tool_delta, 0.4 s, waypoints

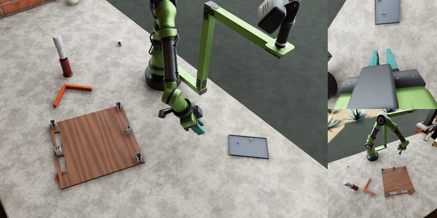R 130 887 716, 49 87 10, 4 9 -99, 24. Camera 970, 0 74 68, 100 0 0

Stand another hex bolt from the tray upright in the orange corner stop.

R532512525504485454500
